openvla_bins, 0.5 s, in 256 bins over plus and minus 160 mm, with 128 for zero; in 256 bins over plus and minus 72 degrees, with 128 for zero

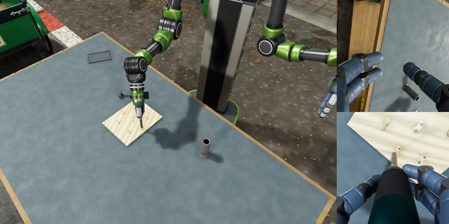R -130 6 1097, 0 65 76, -7 -76 64, 21, tips 0 -20 144, 12 20 146, -12 17 146. L 614 4 937, -31 88 37, -50 18 -85, 26, tips 0 22 146, 12 -21 147, -12 -21 147. Base. Camera 992, 0 -63 -78

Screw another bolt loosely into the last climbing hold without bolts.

128 130 131 128 128 128 13 128 128 128 128 128 128 128 128 128 128 128 128 128 128 128 52 128 128 128 128 128 128 128 128 128 128 128 128
